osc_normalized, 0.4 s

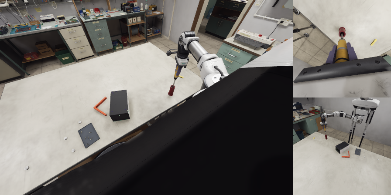R 607 -537 246, 0 0 -100, 86 -51 0, 30. Base. Head -32 52. Camera 233 -40 702, 51 -33 -79, -53 -85 0

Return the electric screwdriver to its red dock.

[0.005, 0.004, -0.284, 0.000, 0.000, 0.000, 0.99, 0.000, 0.000, 0.000, 0.000, 0.000]
